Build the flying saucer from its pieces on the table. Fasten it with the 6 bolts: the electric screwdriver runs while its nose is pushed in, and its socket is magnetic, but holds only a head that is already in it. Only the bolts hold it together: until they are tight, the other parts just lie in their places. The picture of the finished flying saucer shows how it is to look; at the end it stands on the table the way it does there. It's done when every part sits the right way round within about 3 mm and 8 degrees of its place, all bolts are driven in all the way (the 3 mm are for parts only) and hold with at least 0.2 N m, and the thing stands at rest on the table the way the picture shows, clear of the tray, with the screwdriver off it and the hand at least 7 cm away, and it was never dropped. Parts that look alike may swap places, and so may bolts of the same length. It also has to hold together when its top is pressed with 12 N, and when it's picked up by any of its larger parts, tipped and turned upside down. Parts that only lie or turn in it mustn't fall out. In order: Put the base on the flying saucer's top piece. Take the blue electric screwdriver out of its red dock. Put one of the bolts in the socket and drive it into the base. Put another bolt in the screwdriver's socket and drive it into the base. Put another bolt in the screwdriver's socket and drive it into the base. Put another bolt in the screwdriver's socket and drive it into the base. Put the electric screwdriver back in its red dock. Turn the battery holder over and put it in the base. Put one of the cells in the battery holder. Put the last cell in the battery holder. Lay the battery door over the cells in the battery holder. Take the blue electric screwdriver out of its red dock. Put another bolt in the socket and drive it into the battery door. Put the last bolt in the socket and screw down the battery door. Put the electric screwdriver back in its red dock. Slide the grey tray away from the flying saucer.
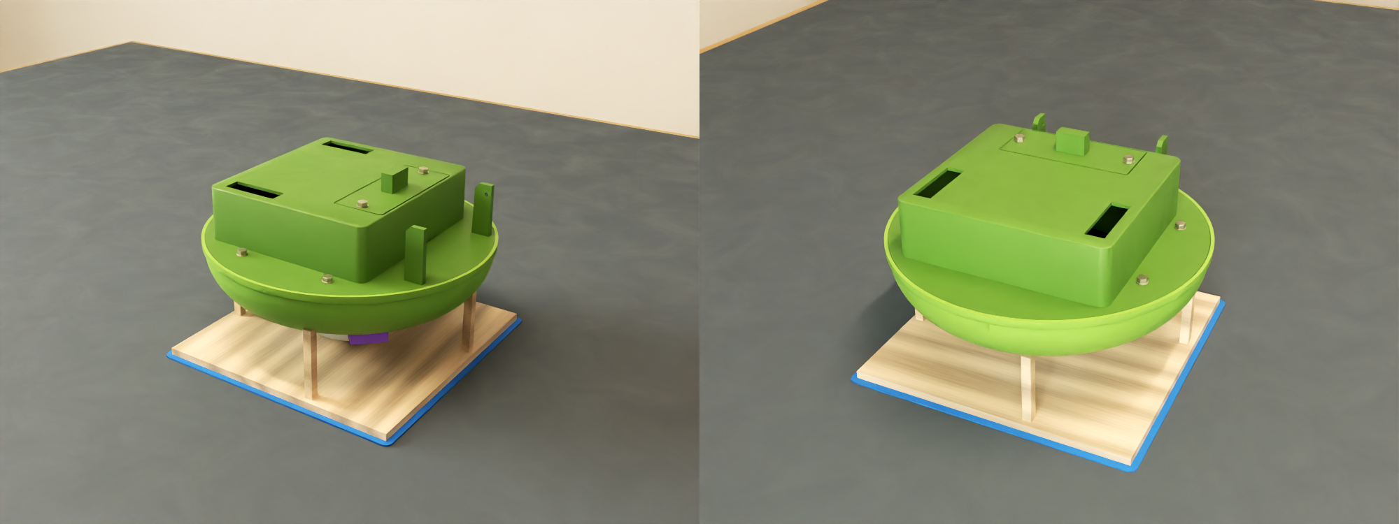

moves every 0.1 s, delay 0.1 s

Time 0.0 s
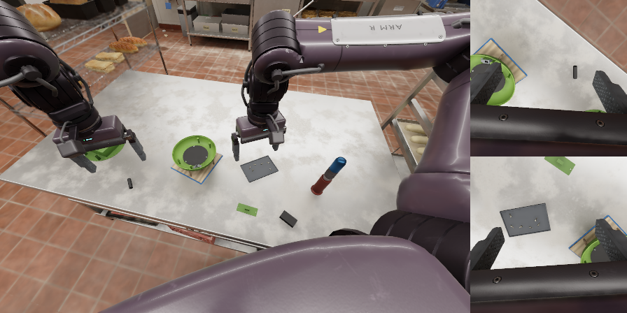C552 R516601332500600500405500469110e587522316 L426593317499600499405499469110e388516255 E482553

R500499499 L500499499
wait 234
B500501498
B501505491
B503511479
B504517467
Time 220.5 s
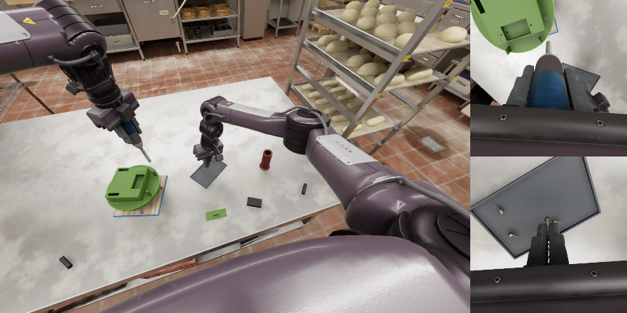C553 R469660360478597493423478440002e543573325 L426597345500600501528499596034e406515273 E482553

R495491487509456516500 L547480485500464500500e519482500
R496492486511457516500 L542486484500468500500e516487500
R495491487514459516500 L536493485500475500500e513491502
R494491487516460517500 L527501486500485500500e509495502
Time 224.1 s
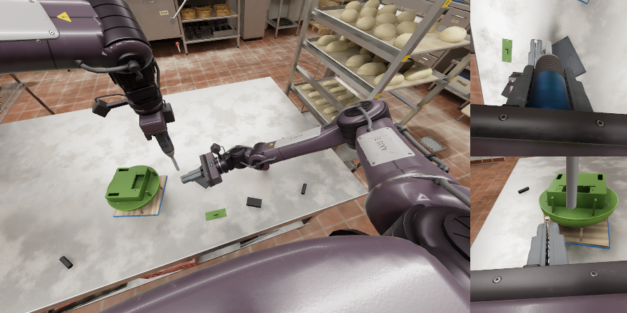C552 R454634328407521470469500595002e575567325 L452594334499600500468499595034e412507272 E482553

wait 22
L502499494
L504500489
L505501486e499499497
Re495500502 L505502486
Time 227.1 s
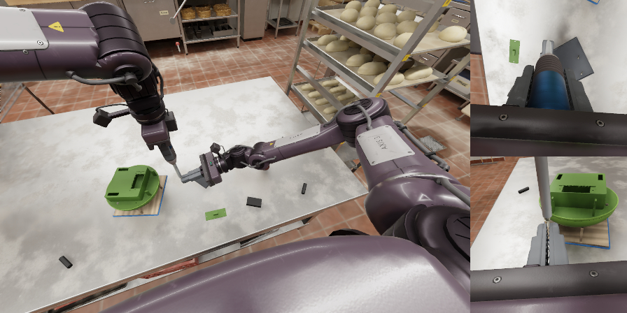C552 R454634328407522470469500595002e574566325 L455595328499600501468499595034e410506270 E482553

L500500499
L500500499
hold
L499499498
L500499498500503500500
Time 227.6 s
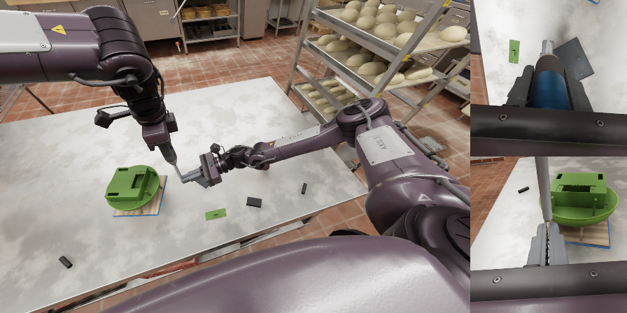C552 R454634328407522470469500595002e574566325 L455596328499600501468499595034e410507270 E482553

L501499498500506500500
L501499499500510500500
L500500499500514500500
L499500499500518500500
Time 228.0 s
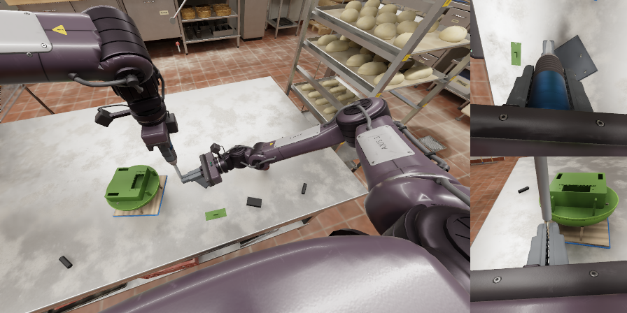C552 R454634328407522470469500595002e574566325 L455596328499600500477500597034e411506270 E482553

L498500498500522500500
L499499498500524500500e505494499
L500500498501526500500
L501500498501527500500
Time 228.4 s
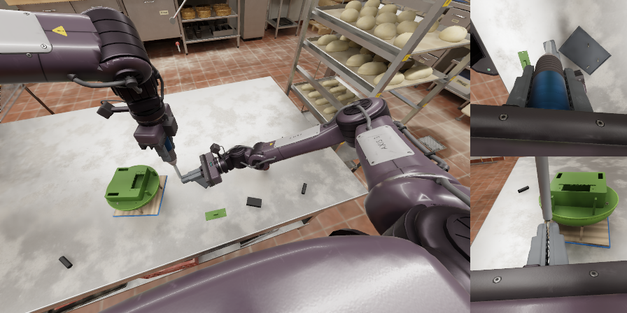C552 R454634328407522470469500595002e574566325 L455596328500600500509500600034e412505269 E482553

L500501498500527500500
L500500498500527500500e507494499
L499500498500527500500
L499500498501527500500
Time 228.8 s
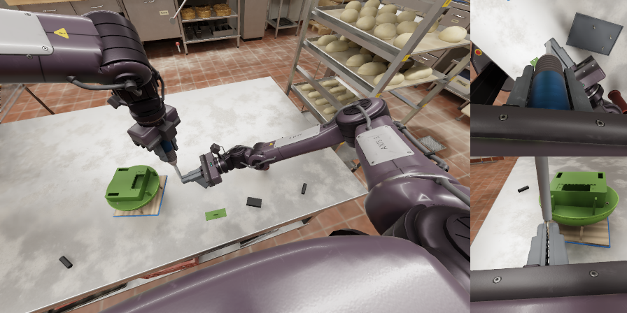C552 R454634328407522470469500595002e574566325 L455597328500600500549500587034e413502268 E482553

L499500499501527500500
L500500499500527500500
L500500499500527500500
L500500499501527500500e507494498
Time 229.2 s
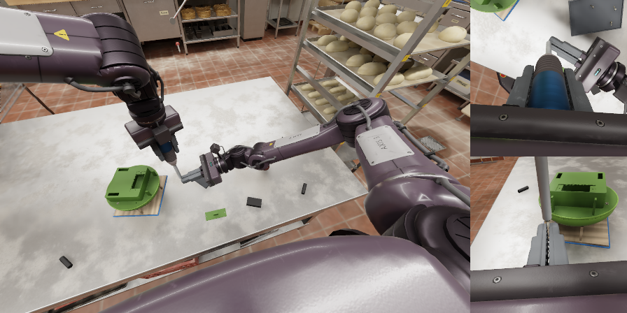C552 R454634328407522470469500595001e574566325 L455597328500600500580500560034e416500267 E482553

L500500499501527500500
L500499499501527500500
L500500499501527500500e500502502
L500500499501526500500
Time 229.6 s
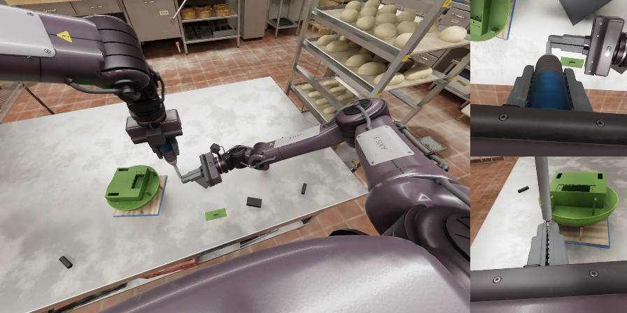C552 R454634328407522470469500595002e574566325 L455597328500600499597500522034e418497266 E482553

L499500499501524499500
L499500499501522499500e499502502
L500499499501518500500e496505504
L500500499
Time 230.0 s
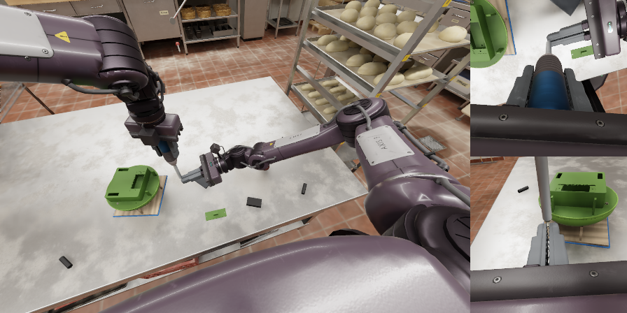C552 R454634328407522470469500595002e574566325 L454597328500600499599499485034e418497266 E482553

L500501499501499500500
hold
L500500499501498500500
hold
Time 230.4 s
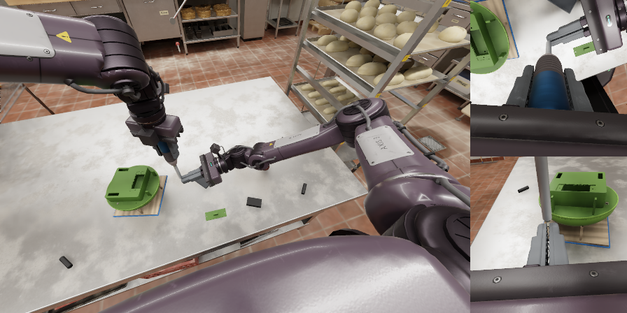C552 R454634328407522470469500595002e574566325 L455597328500600499598500479034e417498266 E482553

hold
hold
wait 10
L500499499501498500500
L499499499501493500500
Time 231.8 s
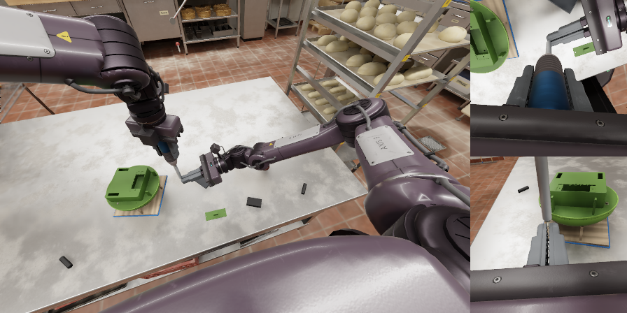C552 R454634328407522470469500595002e574566325 L455597328500600499598500480034e417498266 E482553

L499498499501487500500
L499499499501482500500
L500499498501480500500
L501499498501479500500
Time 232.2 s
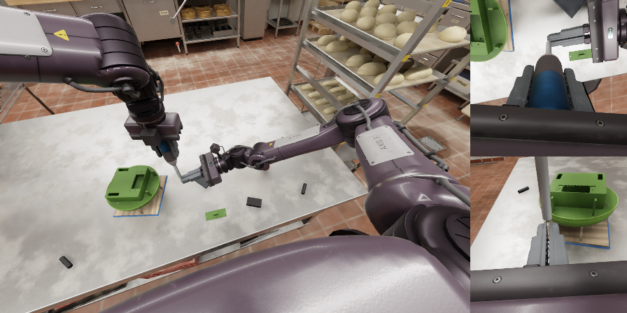C552 R454634328407522470469500595002e574566325 L454597328500600500600500502034e416499267 E482553

L502499499500478500500
L502499500500477500500
L501499501501477500500
L500500500501478499500
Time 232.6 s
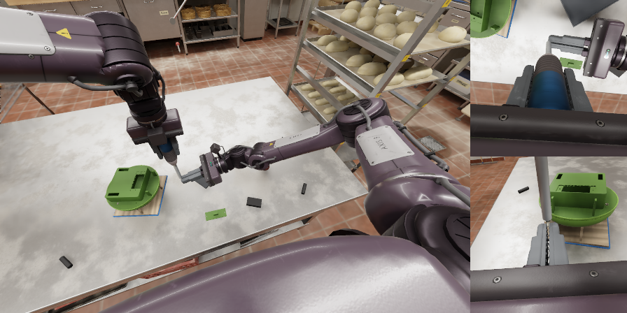C552 R454634328407522470469500595002e574566325 L455597328499600500593501536034e414501268 E482553

L499500499501478499500
L499500498501478500500e497505502
L500499498501478500500
L501498499501477500500
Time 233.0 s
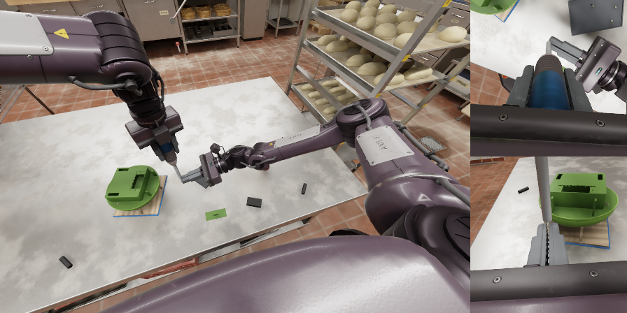C552 R454634328407522470469500595001e574566325 L455597328500600500576500565034e412504269 E482553

L501498499501477500500
L500499499501478500500
L500499500500478500500
L499499500500477500500e499504503
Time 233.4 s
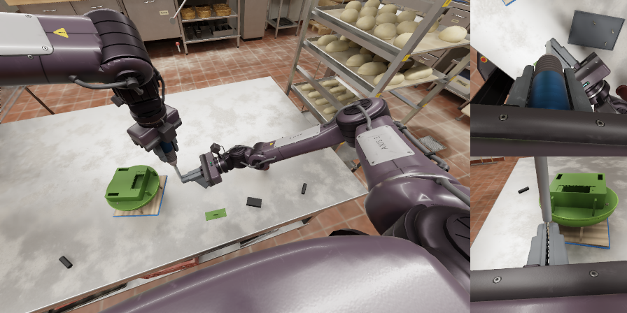C552 R454634328407522470469500595002e574566325 L455597328500600500549500587034e411506270 E482553

L499499499501479500500
L500499498501484500500
L500499498501490500500
L500499499500495500500
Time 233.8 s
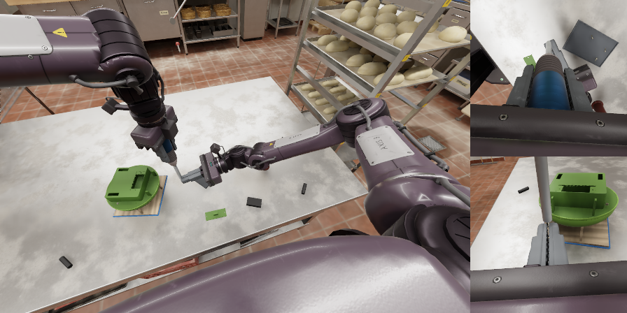C552 R454634328407522470469500595001e574566325 L455597328500600500522500597034e410508271 E482553

hold
hold
hold
hold
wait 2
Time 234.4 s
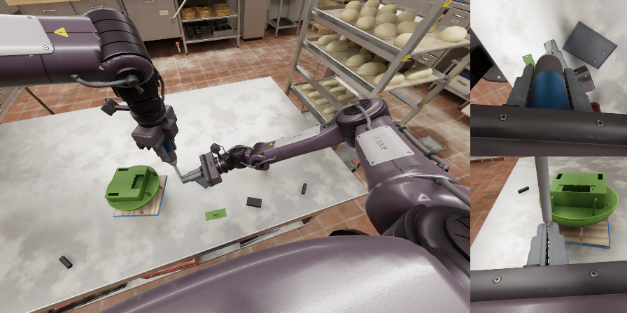C552 R454634328407522470469500595002e574566325 L455597328500600500520500598034e410508271 E482553

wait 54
R500499499500500500514
R500499499500500500508
hold
hold
hold
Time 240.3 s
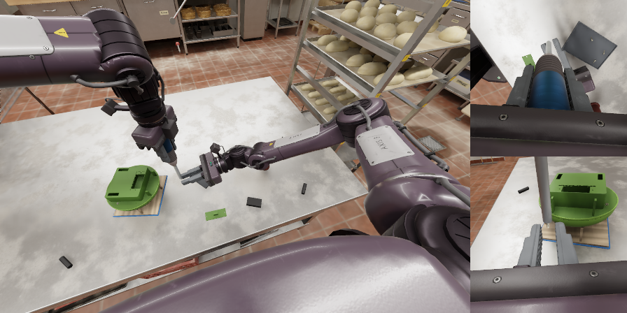C552 R454634328407522470469500595016e574566325 L455597328500600500520500598034e409508271 E482553

hold
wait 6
R501499499 L500497498
R504498500 L500494498
R507498501498500499500 L498491499501501500500
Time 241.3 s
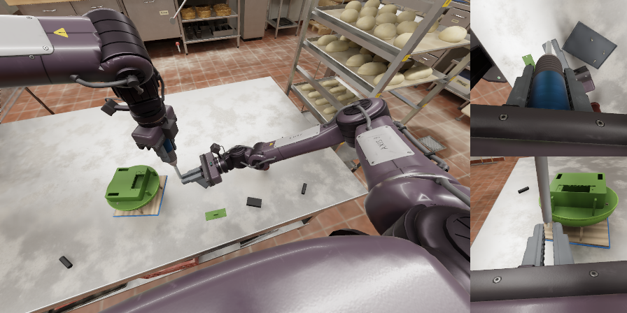C552 R454634328407522470469500595009e574566325 L455597328500600500520500598034e409508271 E482553

R510499504494501496500 L493489502501502500500
R511501508489504490500 L484490505500504500500
R510505511481507484500 L472494510500506500500
R508508513474510478500 L462499514500508500500e497499497
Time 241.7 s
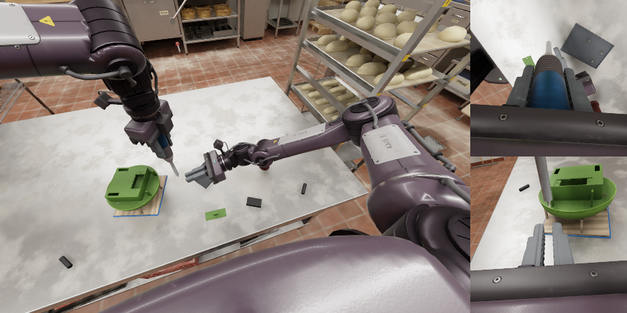C552 R458634330408526470472511595009e577564325 L451593330500600500523500597034e409507269 E482553

R506511515469514474500 L455502516500509500500
R505512516468518473500 L452504517501510500500
R505512516468521472500 L451505518501511500500
R505511516469523472500 L451504518500511501500
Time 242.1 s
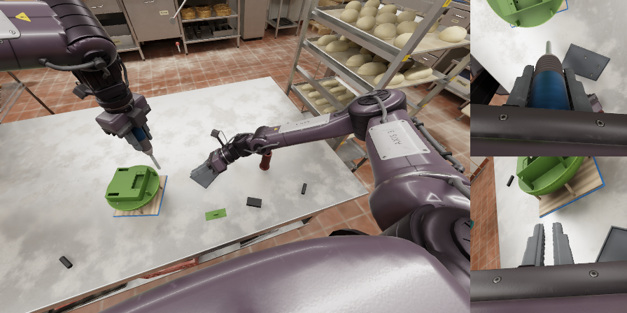C552 R461639337415546473504557582009e577561325 L433595337500600500536500593034e406507268 E482553

R506511516471526473500 L452504518500510501500
R507512516472528474500 L454505517501510500500e502514513
R506511516474530474500 L457506515501510500500
R506510516476532474500e476496506 L463510511500509501500e501520515
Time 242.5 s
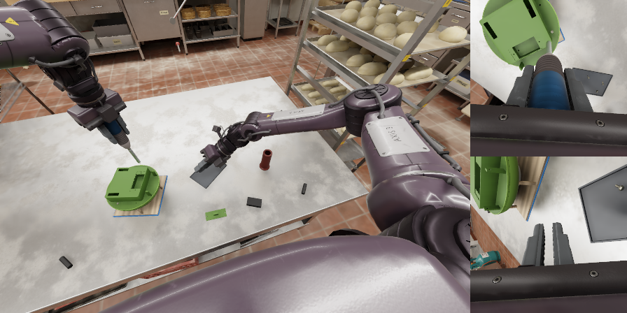C552 R464645345429567477557573538009e573559327 L411597346501600500551500586034e406511270 E482553

R506510516478534476500 L473514507501506501500
R507511516480536476500 L484517502500503500500
R508511515482537477500 L494518499500502500500
R507510516485538478500 L500516497e496517505
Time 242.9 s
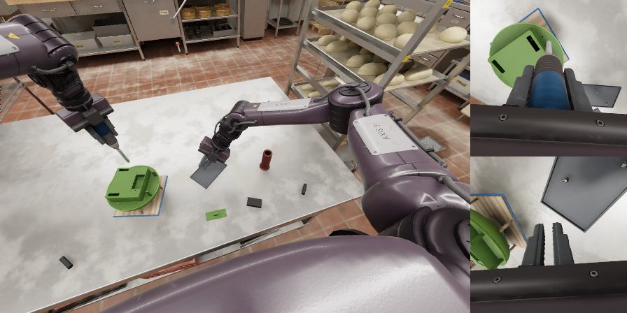C553 R467650352448584483584548476009e564559328 L399604350501600500559500581034e405518274 E482553

R508510516487540478500e465502501 L501511496
R507509516490541479500 L500506497
R508508516492542480500
R508509516494543481500 L502499498
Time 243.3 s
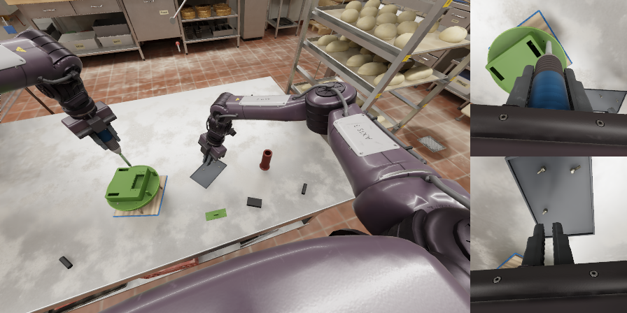C553 R470655360469595490563512423009e551560329 L398610349500600500560500580034e403522274 E482553

R508509516497543482500
R508510514500539484500
R506510510501532488500
R505509507502523492500
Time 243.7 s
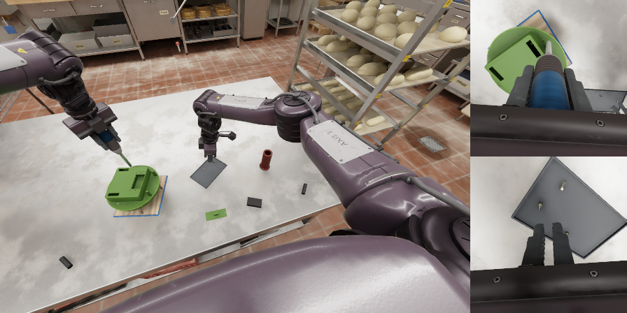C553 R474659368492600497505497400009e534563326 L398610349500600500560500580034e403522274 E482553

R504506503502512495500
R503504500501505498500
hold
R503499498
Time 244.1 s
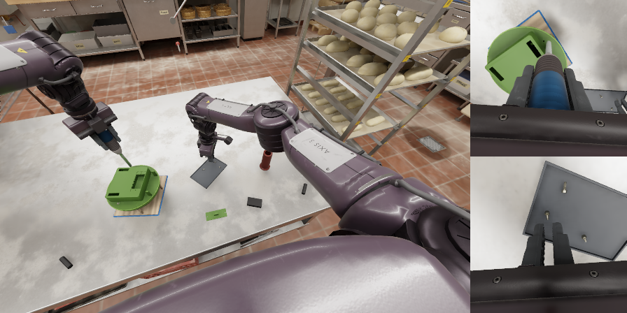C552 R474663370500600499481499402009e525566322 L399610349500600500560500580034e403522274 E482553

hold
hold
hold
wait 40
R502501498 L500499496
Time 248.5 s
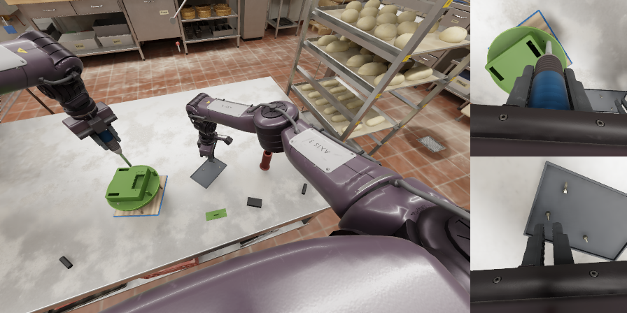C553 R475663370500600500482500402009e525566322 L398610349500600500560500580034e403522274 E482553

R503503498 L499500494
R503505497 L498500494
R503507497 L499500495
R502508497 L500500496
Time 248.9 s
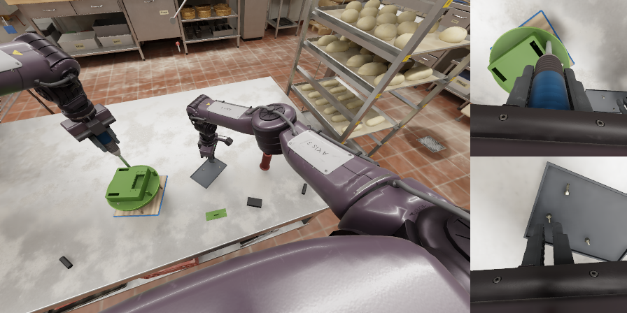C552 R475665371500600500482500402009e524567322 L397611347500600500560500580034e401522273 E482553

R503506497 L501500497
R503504497 L501501498
R503502497500499500491 L501501498
R502500497 L501500498
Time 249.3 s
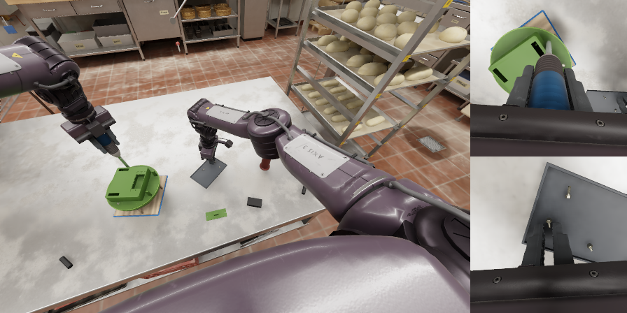C552 R475668371500600499482500402009e522569320 L397612347500600500560500580034e401523273 E482553

hold
L502498498
L503498498
L503498499
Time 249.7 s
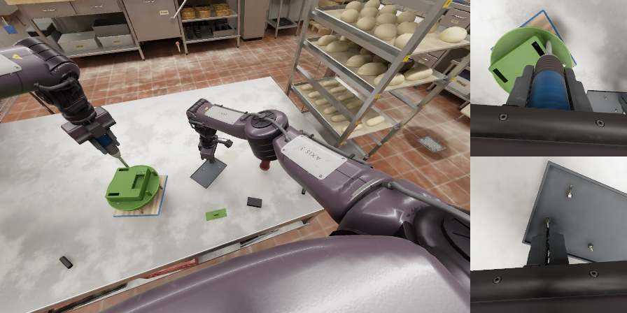C552 R475668371500600500482500402002e520570319 L397613347500600500560500580034e400523273 E482553

L503499500
L502499500
L500499500
L499499499
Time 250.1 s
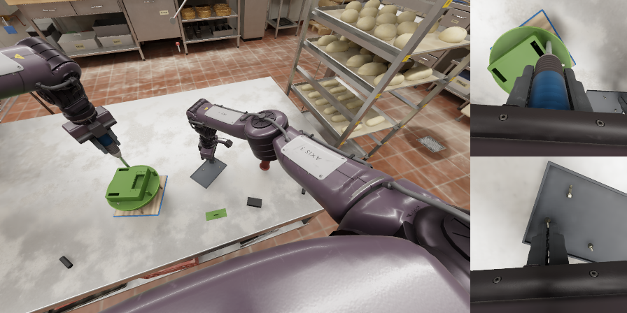C552 R474668371500600500482500402002e520570319 L397613347500600500560500580034e401523273 E482553

L499499497
L500499496
L502499496
L503498498
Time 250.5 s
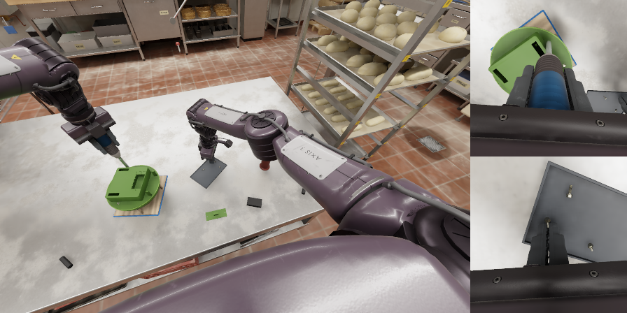C552 R474668371500600500482500402002e520570319 L397613346500600501560499580034e400523272 E482553

L504498499
L504498501
L502498502
L500498501
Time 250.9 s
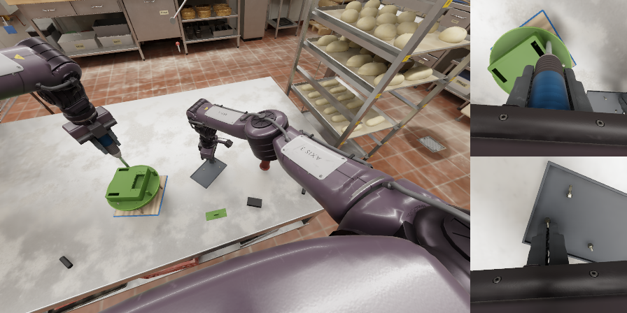C552 R475668371500600500482500402002e520570319 L398613347500600500560500580034e400523273 E482553

L498498499
L499498497
L500498496
L502499497
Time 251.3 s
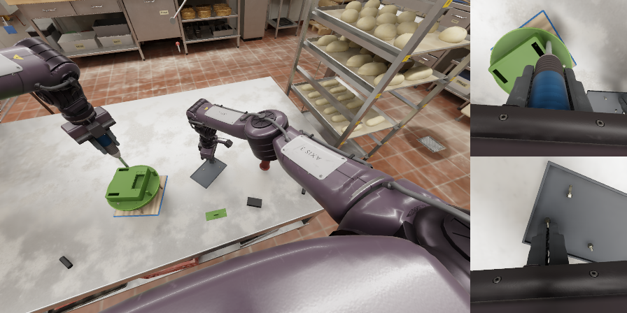C552 R474668371500600500482500402002e520570319 L397613347501600500560500580034e400523273 E482553

L503499499
hold
L502499499
hold
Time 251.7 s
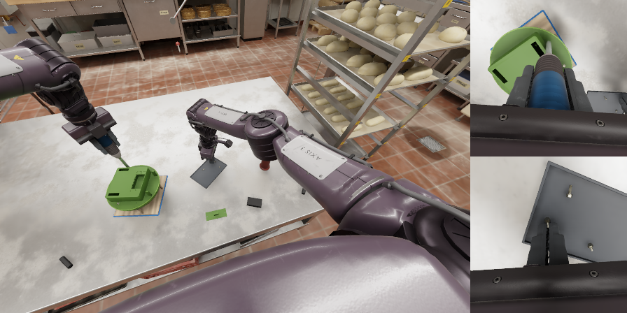C552 R474668371500600500482500402002e520570319 L397613347500600500560500580034e400523273 E482553

hold
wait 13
L501499499
L501501499
L502503499
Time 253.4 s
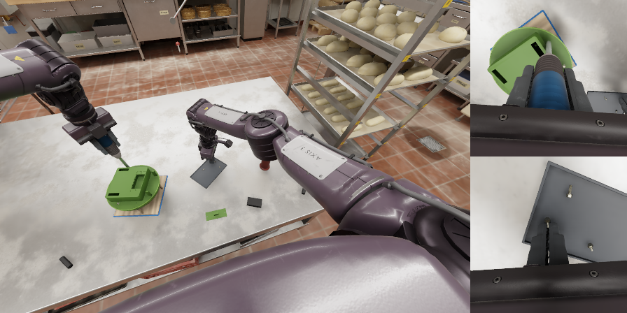C552 R474668371500600500482500402002e520570319 L397614347500600500560500580034e400523273 E482553

L502503499
L501505499e500510504
L501505499
hold
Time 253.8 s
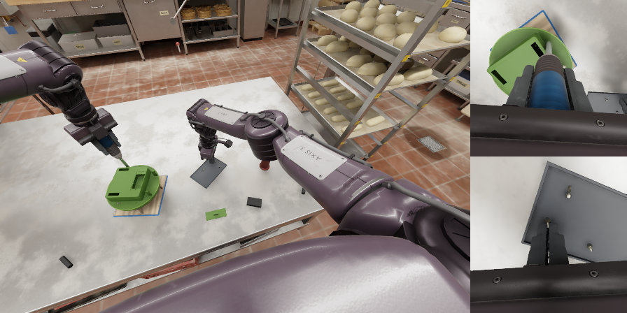C552 R474668371500600500482500402002e520570320 L397615347500600500560500580034e400525274 E482553

hold
hold
L501504499
hold
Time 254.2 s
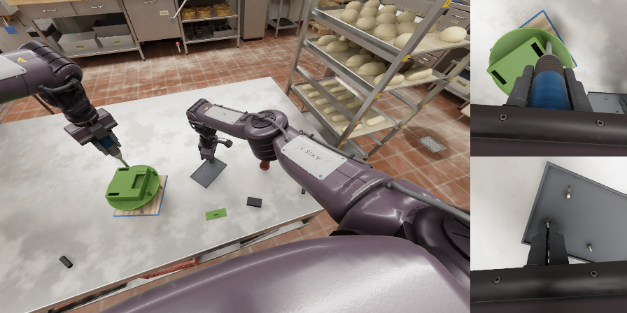C552 R474668371500600500482500402002e520570320 L397615347500600500560500580034e400525274 E482553

hold
hold
hold
hold
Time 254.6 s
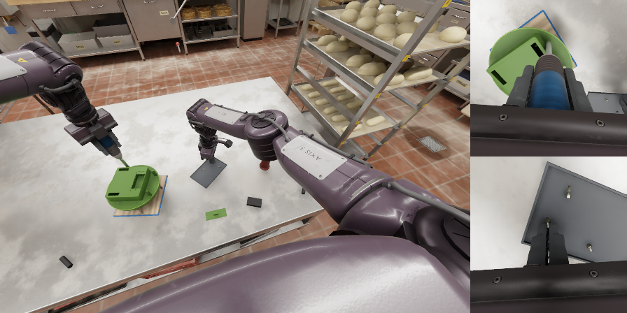C552 R474668371500600500482500402002e520570320 L397615347500600500560500580034e400525274 E482553

hold
hold
hold
L501504498
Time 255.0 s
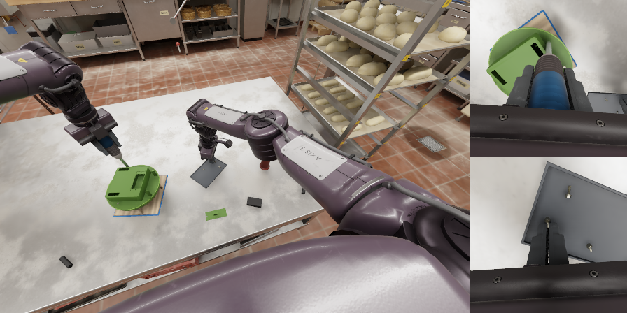C552 R474668371500600500482500402002e520570320 L397615347500600500560500580034e400525274 E482553

hold
hold
hold
L501504499
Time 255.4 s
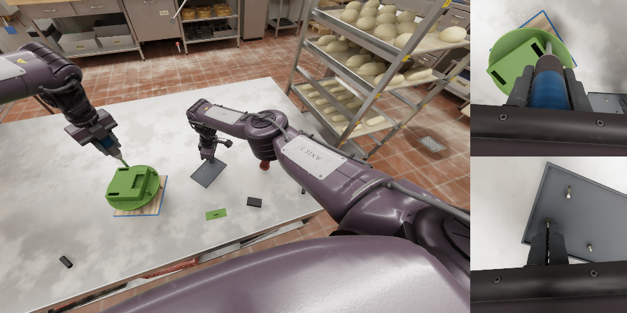C552 R474668371500600500482500402002e520570320 L397615347500600500560500580034e399525274 E482553

hold
hold
hold
hold
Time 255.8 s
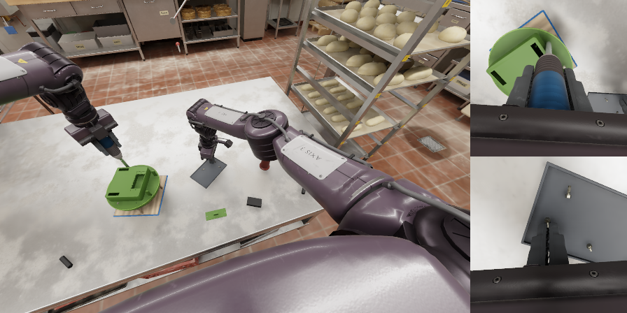C552 R474668371500600500482500402002e520570320 L397615347500600500560500580034e400526274 E482553

hold
L502504499
hold
hold
